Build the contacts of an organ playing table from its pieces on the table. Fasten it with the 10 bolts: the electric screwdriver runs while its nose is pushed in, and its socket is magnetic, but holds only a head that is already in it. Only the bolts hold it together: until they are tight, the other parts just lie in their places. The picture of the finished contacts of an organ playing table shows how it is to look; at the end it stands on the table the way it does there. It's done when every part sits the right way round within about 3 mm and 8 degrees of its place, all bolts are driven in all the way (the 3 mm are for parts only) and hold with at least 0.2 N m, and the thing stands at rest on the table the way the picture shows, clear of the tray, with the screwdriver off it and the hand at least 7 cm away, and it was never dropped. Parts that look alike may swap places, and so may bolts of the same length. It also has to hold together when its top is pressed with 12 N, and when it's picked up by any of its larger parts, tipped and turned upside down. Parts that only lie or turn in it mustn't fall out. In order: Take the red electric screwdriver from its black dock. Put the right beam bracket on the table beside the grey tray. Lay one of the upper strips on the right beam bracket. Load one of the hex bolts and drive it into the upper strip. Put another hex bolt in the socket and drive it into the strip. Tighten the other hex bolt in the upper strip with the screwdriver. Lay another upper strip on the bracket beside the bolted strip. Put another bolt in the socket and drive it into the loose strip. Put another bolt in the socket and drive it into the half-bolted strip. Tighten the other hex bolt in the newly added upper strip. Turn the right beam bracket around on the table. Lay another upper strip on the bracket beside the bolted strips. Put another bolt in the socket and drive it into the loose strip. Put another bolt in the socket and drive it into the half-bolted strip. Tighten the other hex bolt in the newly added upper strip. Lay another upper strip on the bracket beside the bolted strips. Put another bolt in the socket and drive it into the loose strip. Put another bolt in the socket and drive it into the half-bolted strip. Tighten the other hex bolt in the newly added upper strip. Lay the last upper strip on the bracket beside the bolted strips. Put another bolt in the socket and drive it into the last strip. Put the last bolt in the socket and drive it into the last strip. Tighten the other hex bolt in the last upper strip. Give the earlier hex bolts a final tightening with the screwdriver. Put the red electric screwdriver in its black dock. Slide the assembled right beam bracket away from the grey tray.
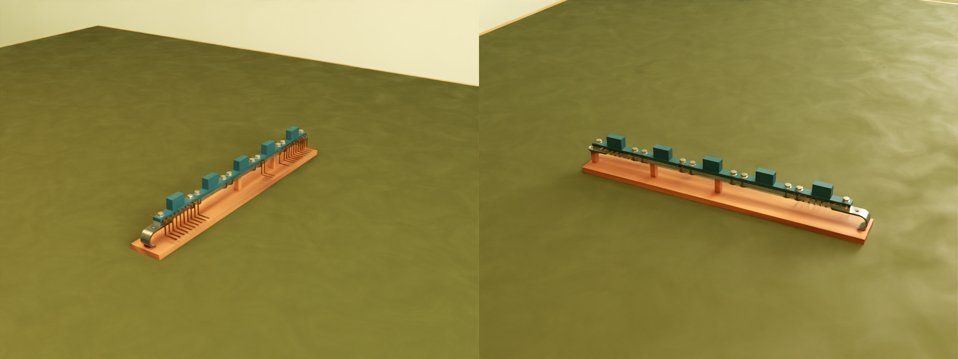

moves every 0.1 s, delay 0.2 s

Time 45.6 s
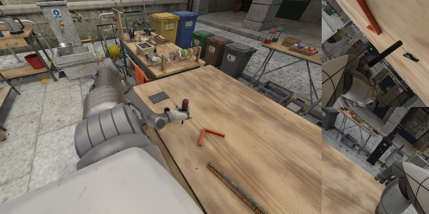C544 R656532263501600499587500550104t509490633i525612635m507613635r489613631e627518173 L539644400538501592408488538000t523435615i522456570m506460569r490462564e443569373 E562544

L499491499i500498494m500494496r499492494
hold
L499498498499500500500r499492493
Li500497494m499493497r499492493
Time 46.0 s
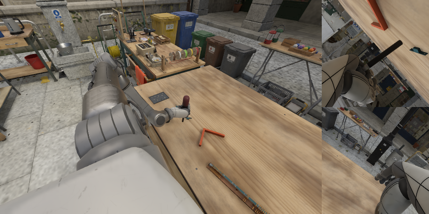C544 R656532264501600499587500550104t509490633i525612635m507613635r489613631e627519173 L539639400539500592408488538000t523435615i522456569m506459569r490462564e443565374 E562544

Lr499491493
hold
Lm500493496r500492493
Li500497493m500492496
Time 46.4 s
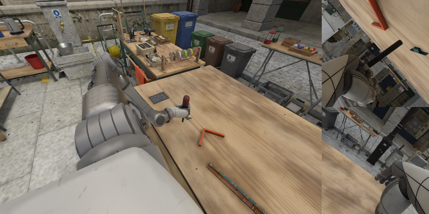C544 R656533264501600499587500550104t509490633i525612635m507613635r489613631e627519173 L539639400539501592408489538000t523435615i522455569m505458570r489461565e443565374 E562544

hold
hold
Li500496493m500492496
Lm500491496
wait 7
Li500496493
hold
Lm501491495
hold
hold
hold
hold
Lm499492495
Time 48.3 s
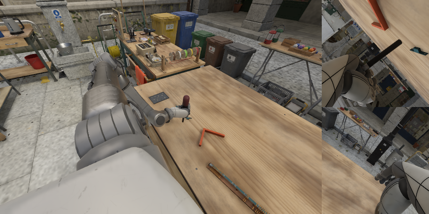C544 R656533264501600499587500550104t509490633i525612635m507613635r489613631e627519173 L539639400539501592408489538000t523434614i522455569m506458569r490461565e443565374 E562544

Lr499493492
Li500495493
hold
Lm500491496
hold
hold
hold
hold
hold
Li500495492
hold
hold
hold
hold
hold
Lr500493493
hold
hold
hold
hold
hold
hold
hold
hold
Lr499493493
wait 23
Li500496491
hold
Lr500493493
E498501
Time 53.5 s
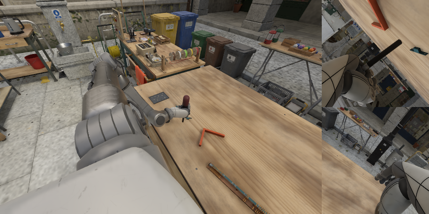C544 R656533264501600499587500550104t509490633i525612635m507613635r489613631e627519173 L539639400539501592408489538000t523434614i522455569m506458570r489461565e443565374 E562544

E483504
E456510
Li500495492 E423517
E392524
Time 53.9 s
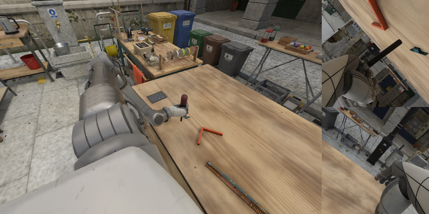C544 R656532266501600499586500551104t509490633i525612635m507613635r489613631e628519175 L536639400537501593408489537000t523434614i522455569m506458570r490461565e440565373 E560544

Lm499492495 E369529
E358532
E361532
E376528
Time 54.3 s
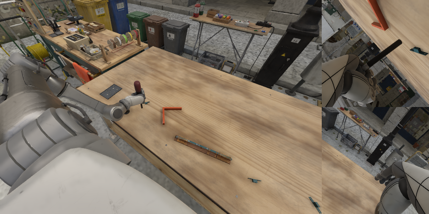C550 R629530323501600499559500581104t509490633i525612635m507613635r489613631e639516228 L467636401498501600401489498000t523434614i522455569m506458569r490461565e389562338 E533550

E404522
Lm500491496 E439514
hold
hold
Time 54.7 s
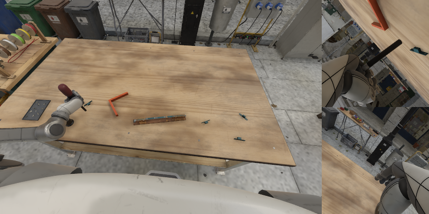C557 R559528378502600500508500600104t509490633i525612635m507613635r489613631e618514303 L380634358446501584417489446000t523434614i522455569m505458569r490461565e347560264 E504557

hold
hold
Lr499493492
Li500495493m500491496
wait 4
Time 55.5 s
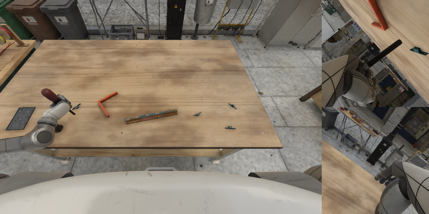C558 R543527384502600500497500600104t509490633i525612635m507613635r489613631e609513316 L368634345437501578423489437000t523434614i522455569m506458570r489461565e345559248 E500558

hold
hold
hold
Lr500493493
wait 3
Ri499500500m500498500
Ri497500500m499479498r500489501
Ri494500500m498453484r499455493
Ri493500500m500441458r499436468
Rm501457453r500445443 Lm501491496
Ri497500500m502481466r501474448
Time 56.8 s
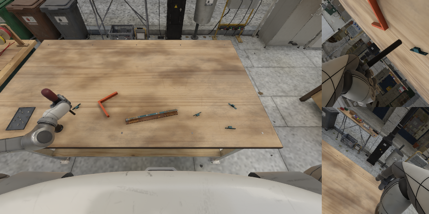C558 R543527384502600500497500600089t509490633i521612635m505578627r488584630e609513316 L368634345437501578423489437000t523434614i522455569m506458570r490461565e345559248 E500558

Rr501494475
Rm500499493r501499493
Rm500500495r501500497
Lm499491496
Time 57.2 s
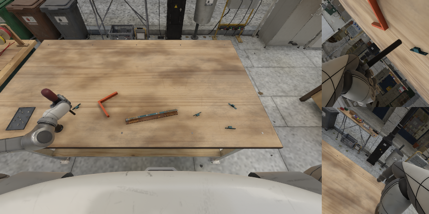C558 R543527384502600500497500600074t509490633i516612634m507547585r489543575e609513316 L368634345437501578423489437000t523434614i522455569m507458570r490461565e345559248 E500558

Rr500501498
R500500498500500501500 Lr499493493
R497501499500500504500
R492504499500501507500
R486506499500502511500e502507501
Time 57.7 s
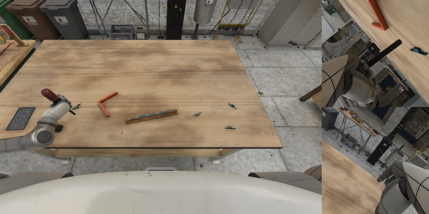C558 R543527384501600500497500600074t509490633i516612634m506547581r489543571e609514316 L368634345437501578423489437000t523434614i522455569m506457570r490461565e345559248 E500558

R480507499500502516500e504507499
R476507498499503521500e505510499
R471507496497504526500e507514500 L501498499
R467505494494505531500e508516500
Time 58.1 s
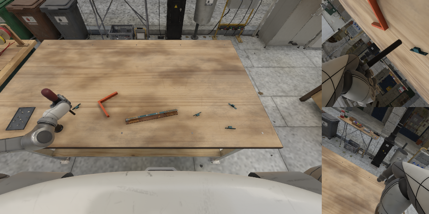C558 R535530384485599500499500600074t509490633i516612634m507547581r489543571e610516316 L368634345437501578423489437000t523434614i522455569m506457570r489461565e345559248 E500558

R465502492491507535500e509517499
R465499490487508539500e509520498
R465493489483510544500e510522497
R468488489478512547500e510523497 Lm500492495
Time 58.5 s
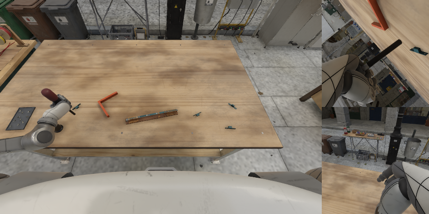C558 R519532382445583495506509599074t509490633i516612634m507547581r489543572e614522316 L368634346437501578423489437000t523434614i522455569m506457570r489461565e345559249 E500558

R472483490472513550500e509524498
R477481494466513552500e507527500
R481483498460512553500e503530502
R485488503455511555500e499534505
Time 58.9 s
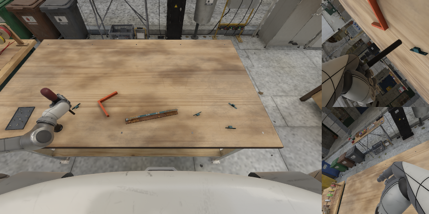C559 R505523377404528490504545589074t509490633i516612634m507547581r489543572e621528314 L370632343436501577423489437000t523434614i522455569m506458569r489461565e348558245 E500558

R488497509449511555500
R491507514444510555500
R492524516440508554500 Lm500491496
R493538517438508553500
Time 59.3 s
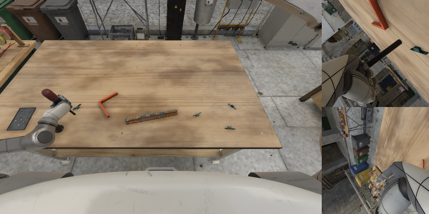C558 R495516384414452518464581546074t509490633i516612634m507547581r489543572e617542317 L367634350438501578422489438000t523434614i522455569m506458569r489461565e343559253 E500558

R493554516437509552500e478548510
R493567511437510550500e476548508
R492578504437512547500e475546505
R492584494439514543500e475542502
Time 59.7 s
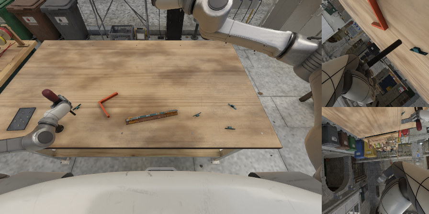C558 R493532392466449579411544490074t509490633i516612634m507547581r489543572e610560320 L368635345437501578423489437000t523434614i522455569m506458569r489461565e345561248 E500558

R491591483442517540500e475541499
R491590473446520536500e475539497
R491587464449522530500e475536496
R492582456453523525500e476533495
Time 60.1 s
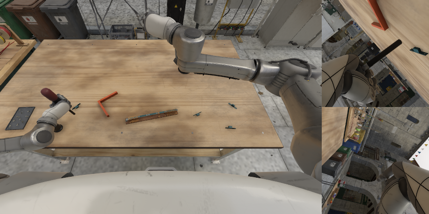C559 R493569390495524597404471503074t509490633i516612634m507547581r489543572e604576320 L371632343436501577423489437000t523434614i522455569m506458569r489461565e349558245 E500558

R494572451458524520500e477529494
R495563449463523516500e478526494
R497555448467522512500e480523494
R499545450472521507500e481520494 Lr500493493
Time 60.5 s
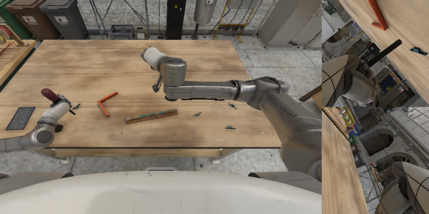C559 R490608371501581559431458559074t509490633i516612634m507547581r489543572e595591317 L371633343436501577423489437000t523434614i522455569m506458569r489461565e349558245 E500558

R500536454477519504500e482517494 Lm499491496
R501528460481516502500e484514495
R501522466485513501500e487512496
R502515473489510500500e489509497
